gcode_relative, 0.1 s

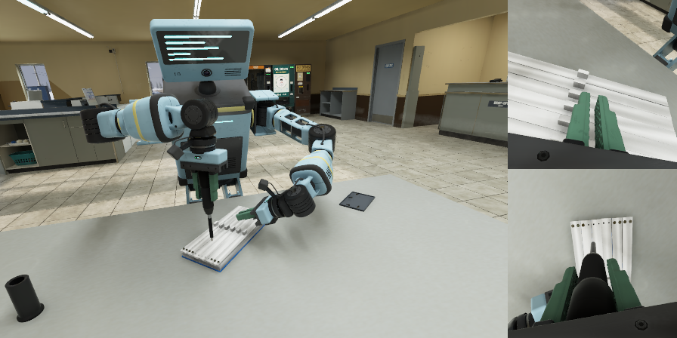R 566 -64 206, 2 -3 -100, -58 -81 1, 34. L 471 42 73, -58 -71 -41, -78 63 -1, 8. Base. Camera 1173 -84 474, -92 23 -32, 25 97 -4

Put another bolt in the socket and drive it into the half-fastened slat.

T1 G91 G1 X5.3 Y-3.6 Z-7.0 A0.0 B0.0 C0.0 S0.2
T2 G91 G1 X-2.5 Y3.5 Z-2.7 A2.8 B-2.3 C-0.1 S8.9
